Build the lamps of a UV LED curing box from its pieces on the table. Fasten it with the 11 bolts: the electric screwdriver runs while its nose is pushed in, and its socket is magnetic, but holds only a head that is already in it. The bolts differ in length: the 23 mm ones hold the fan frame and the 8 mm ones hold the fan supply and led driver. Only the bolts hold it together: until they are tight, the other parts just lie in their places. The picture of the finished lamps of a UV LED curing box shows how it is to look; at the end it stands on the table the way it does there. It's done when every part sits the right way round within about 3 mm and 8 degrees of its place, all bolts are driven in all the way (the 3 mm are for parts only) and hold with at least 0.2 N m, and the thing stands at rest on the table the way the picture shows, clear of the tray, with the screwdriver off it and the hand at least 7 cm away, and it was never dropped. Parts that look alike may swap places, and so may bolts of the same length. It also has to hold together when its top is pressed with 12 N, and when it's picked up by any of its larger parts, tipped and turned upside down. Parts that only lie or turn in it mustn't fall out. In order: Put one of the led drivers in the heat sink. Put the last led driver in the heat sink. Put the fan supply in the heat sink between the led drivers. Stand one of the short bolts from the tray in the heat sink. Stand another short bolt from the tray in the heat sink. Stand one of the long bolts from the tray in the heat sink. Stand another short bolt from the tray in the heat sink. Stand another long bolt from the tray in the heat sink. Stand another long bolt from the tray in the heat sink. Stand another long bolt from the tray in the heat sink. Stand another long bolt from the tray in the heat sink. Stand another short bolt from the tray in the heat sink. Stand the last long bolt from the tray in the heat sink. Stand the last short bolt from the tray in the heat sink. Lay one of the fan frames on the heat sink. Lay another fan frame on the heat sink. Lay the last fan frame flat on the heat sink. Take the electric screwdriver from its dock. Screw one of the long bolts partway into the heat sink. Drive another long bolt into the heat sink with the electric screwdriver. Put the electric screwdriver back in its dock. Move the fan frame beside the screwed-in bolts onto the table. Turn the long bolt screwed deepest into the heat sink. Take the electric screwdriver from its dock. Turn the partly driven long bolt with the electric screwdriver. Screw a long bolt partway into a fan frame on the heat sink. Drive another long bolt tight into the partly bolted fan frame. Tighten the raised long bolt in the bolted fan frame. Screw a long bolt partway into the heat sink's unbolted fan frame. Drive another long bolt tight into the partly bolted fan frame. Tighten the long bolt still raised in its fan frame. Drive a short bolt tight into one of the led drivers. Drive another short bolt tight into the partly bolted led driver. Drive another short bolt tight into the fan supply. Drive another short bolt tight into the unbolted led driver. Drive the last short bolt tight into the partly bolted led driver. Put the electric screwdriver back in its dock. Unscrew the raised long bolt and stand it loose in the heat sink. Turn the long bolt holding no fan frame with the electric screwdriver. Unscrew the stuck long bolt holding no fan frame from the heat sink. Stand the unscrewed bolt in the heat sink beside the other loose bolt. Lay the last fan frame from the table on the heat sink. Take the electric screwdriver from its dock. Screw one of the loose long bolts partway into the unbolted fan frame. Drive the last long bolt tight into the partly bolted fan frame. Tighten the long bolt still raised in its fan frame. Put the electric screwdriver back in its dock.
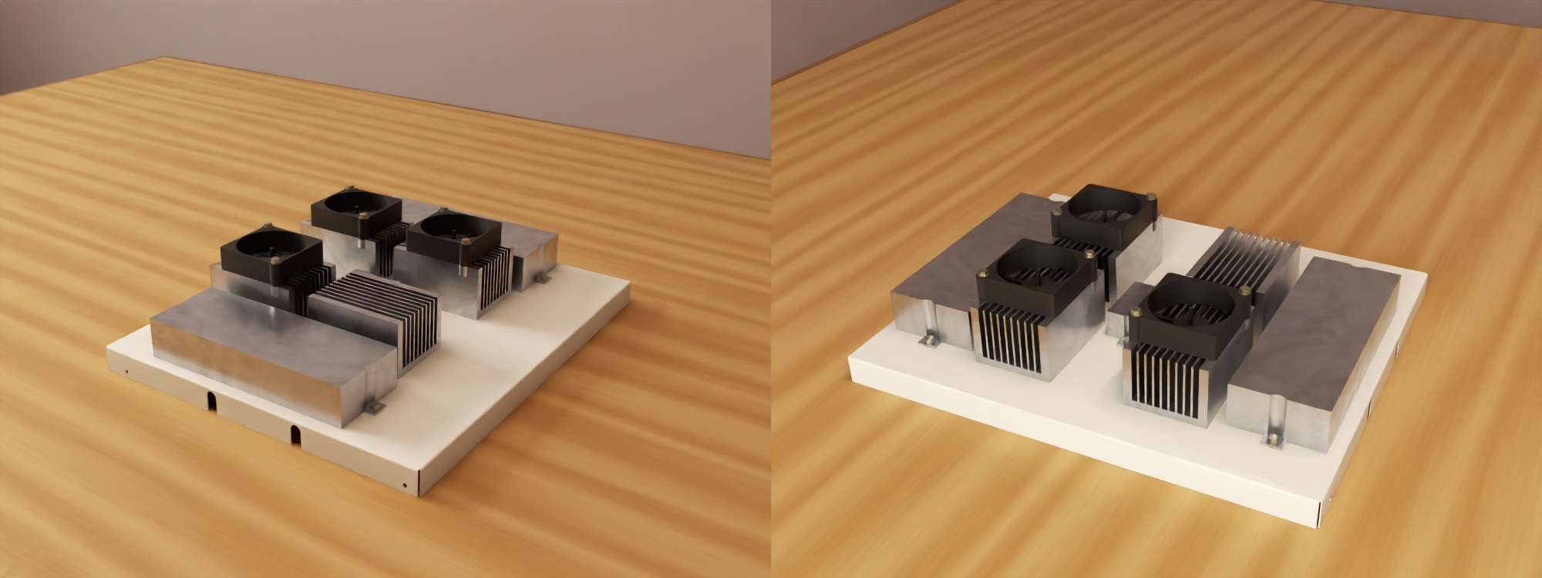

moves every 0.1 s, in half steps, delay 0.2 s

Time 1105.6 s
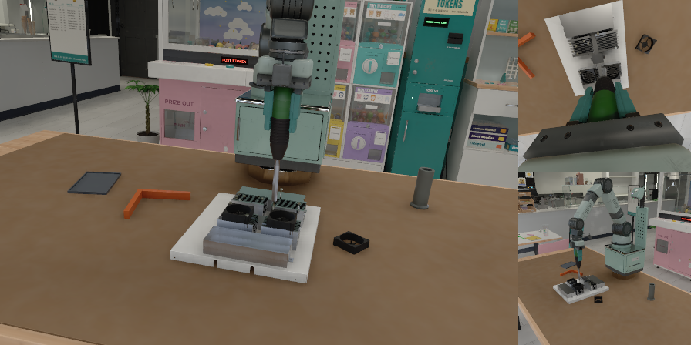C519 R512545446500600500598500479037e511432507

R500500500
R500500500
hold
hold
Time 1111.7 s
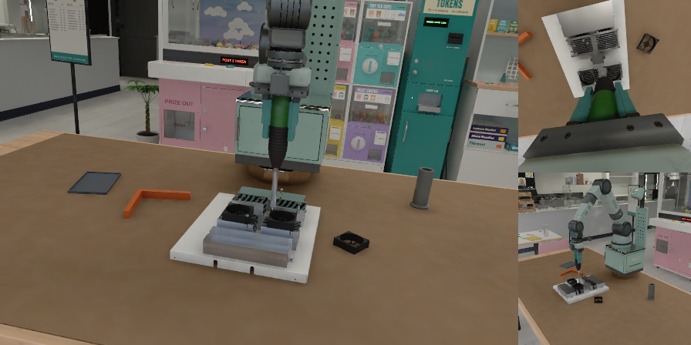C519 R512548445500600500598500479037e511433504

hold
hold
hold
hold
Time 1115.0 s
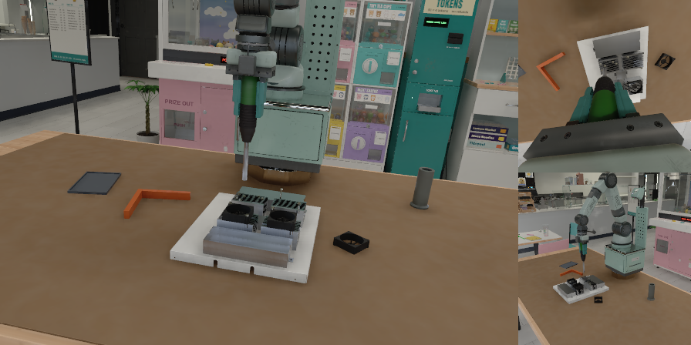C519 R496544471500600500598500479037e507424523

R502504499
R500504500
R500502500
R500500500
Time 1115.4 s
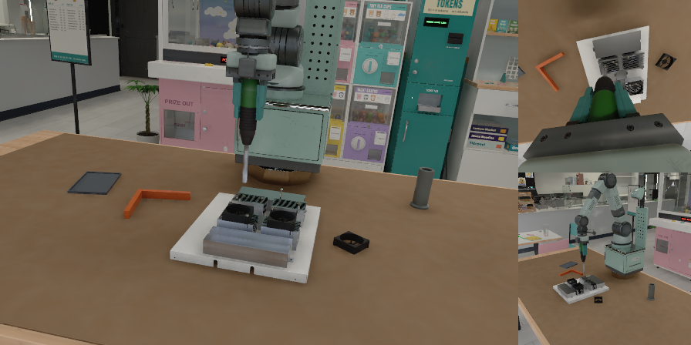C519 R496545470500600500598500479037e506424522

hold
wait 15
R500500500
R500508500
R501516502
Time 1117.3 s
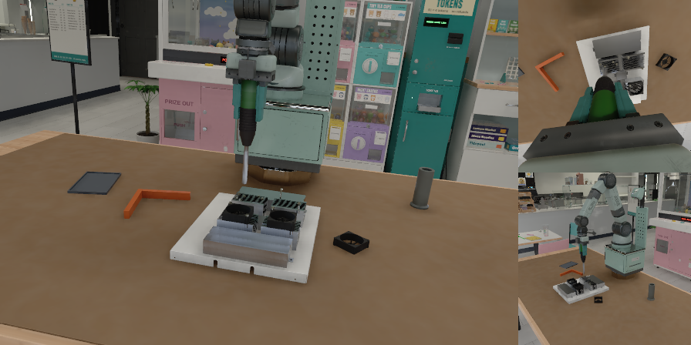C519 R496545470500600500598500479037e506424522

R500518500
R500518500
R500518500
R500516500
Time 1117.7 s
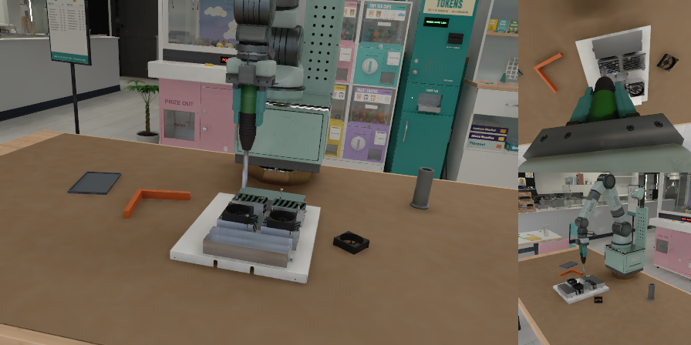C519 R496549470500600500598500479037e506426519

R500512500
R500508500
R502506499
R502506499
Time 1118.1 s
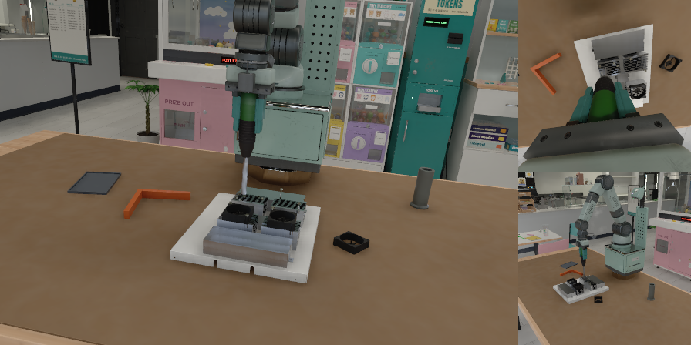C519 R496552470500600500598500479037e505427516

R502508499
R500510500
R500512500
hold
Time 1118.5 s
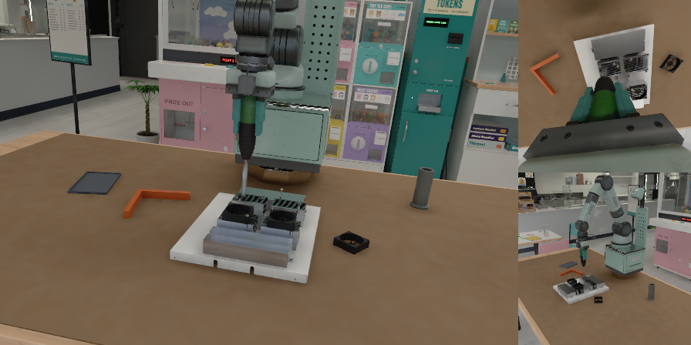C519 R496553470500600500598500479037e505427515

R498510501
hold
R500506500
hold
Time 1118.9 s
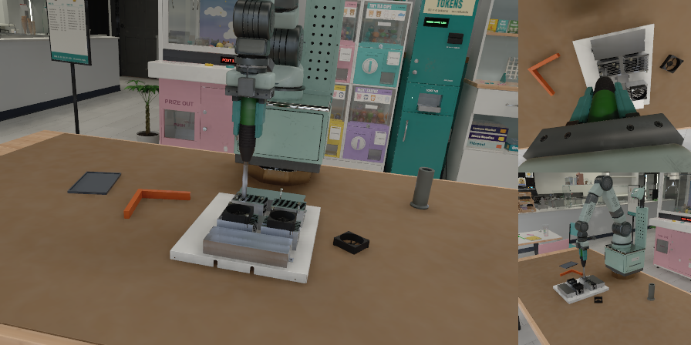C519 R496554470500600500598500479037e505428515

hold
hold
hold
hold
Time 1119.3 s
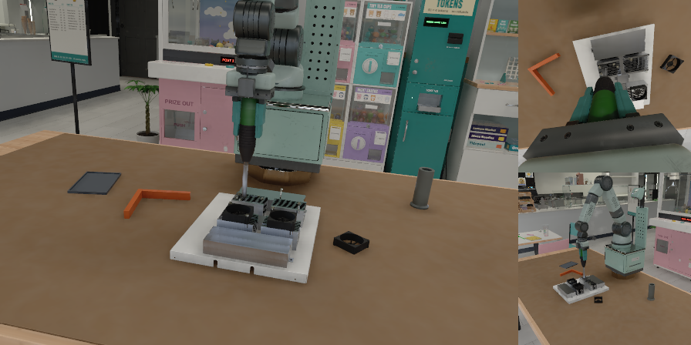C519 R496554470500600500598500479037e505428515

hold
hold
hold
hold
